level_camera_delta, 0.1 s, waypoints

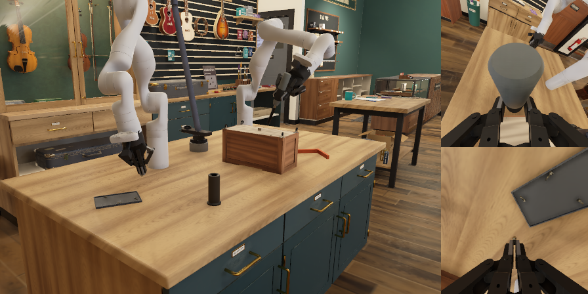R -275 367 1158, 16 96 22, -99 14 9, 3. L 243 127 1397, -66 61 -43, -72 -37 58, 30. Camera 464, 0 24 97, 100 -1 0

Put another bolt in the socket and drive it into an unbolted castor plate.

R533486516506469483501 L408455478487493482470
